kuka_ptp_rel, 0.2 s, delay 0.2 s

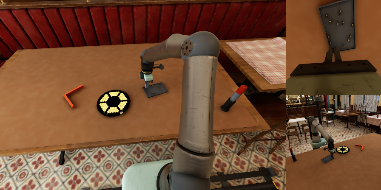R joints 15 42 29 93 -25 51 -74, 600 45 32, 0 0 -100, -99 -12 0, 6. Torso joints 404. Base. Camera 9 141 651, 63 -7 -77, -12 -99 0

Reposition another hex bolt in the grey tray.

PTP_REL {A1 0.34, A2 1.09, A3 0.68, A4 -0.01, A5 -1.42, A6 -0.42, A7 -4.45}
GRIP(6.5)
